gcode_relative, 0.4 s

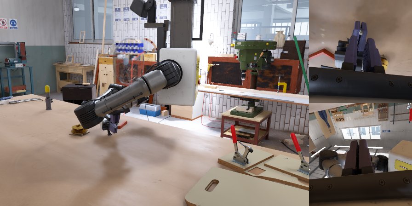R 360 36 70, -69 69 -21, -70 -71 0, 2. L 355 42 126, 11 -10 -99, 70 72 0, 14. Base. Camera -161 1422 557, 20 -95 -22, -98 -21 1

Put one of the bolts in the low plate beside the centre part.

T1 G91 G1 X0.0 Y0.0 Z0.0 A0.0 B0.0 C0.0 S3.4
T2 G91 G1 X4.4 Y-4.9 Z-11.2 A0.6 B0.7 C-0.1 S14.4
